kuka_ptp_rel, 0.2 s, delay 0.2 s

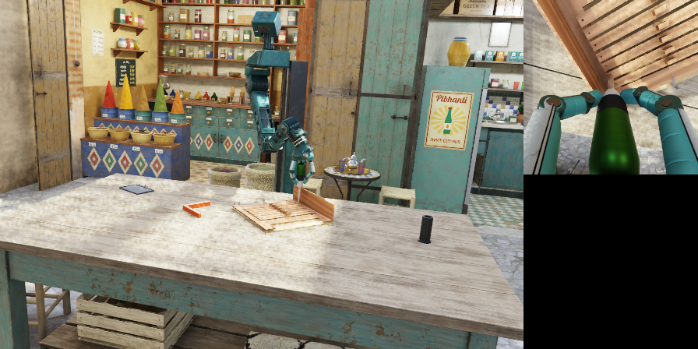R joints -101 32 93 24 -92 146, -53 483 132, 2 1 -100, 79 -62 1, 25, tips 0 -19 151, 19 11 151, -18 11 151. Torso joints 641. Base. Camera 468 2332 605, -18 -96 -23, -98 17 5

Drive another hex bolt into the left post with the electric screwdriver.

PTP_REL {A1 -0.05, A2 0.01, A3 0.81, A4 -0.01, A5 -0.69, A6 0.35}
GRIP(10.5)
SET_middle({middle_x 0.1, middle_y -1.1, middle_z -0.2})
